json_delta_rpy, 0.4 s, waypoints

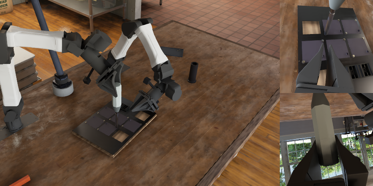R 396 -18 207, 75 26 -61, -32 95 0, 34. L 410 62 85, -15 -85 -50, -99 17 0, 12. Camera 1034 -653 883, -51 62 -60, 75 66 4

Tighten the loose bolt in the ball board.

{"right": {"position": {"x": 0.1, "y": 0.1, "z": -3.5}, "rotation": {"roll": 0.0, "pitch": -0.1, "yaw": 0.0}, "grip": 0.32}, "left": {"rotation": {"roll": 0.0, "pitch": 0.1, "yaw": -0.1}}}
